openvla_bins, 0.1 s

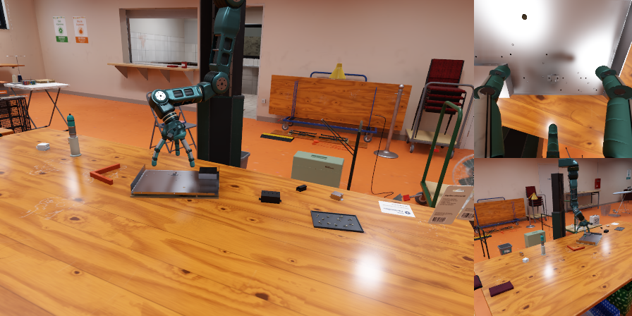R -250 6 1187, -5 94 34, -89 -19 41, 148, tips 0 -85 153, 73 42 152, -72 42 153. Base. Camera 494, 5 -94 -34

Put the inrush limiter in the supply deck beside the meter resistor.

130 128 128 128 128 128 255 128 128 128 128 128 128 128 128 128 128 128 128
